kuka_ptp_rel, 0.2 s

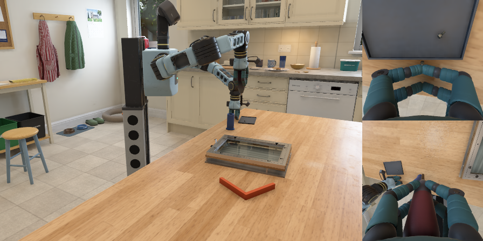R joints 114 50 -95 110 -70 82 -6, 448 -124 276, 11 23 -97, -36 -90 -26, 8, tips 19 -12 129, 19 12 129, -19 12 129, -19 -12 129. L joints 85 40 -109 97 83 -68 131, 467 163 -5, 0 0 -100, -30 -95 0, 0, tips 19 4 108, 19 -5 108, -19 -5 109, -19 5 109. Torso joints 637. Base. Camera 198 -1501 485, -4 96 -28, 100 3 -1

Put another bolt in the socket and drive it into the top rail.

R: GRIP(0.0)
L: PTP_REL {A1 -0.14, A2 -0.37, A3 0.11, A4 -0.63, A5 0.12, A6 0.01, A7 -0.27}
L: SET_middle({middle_x 0.0, middle_y 0.2, middle_z 1.0})
L: SET_ring({ring_x 0.0, ring_y -0.2, ring_z 1.0})
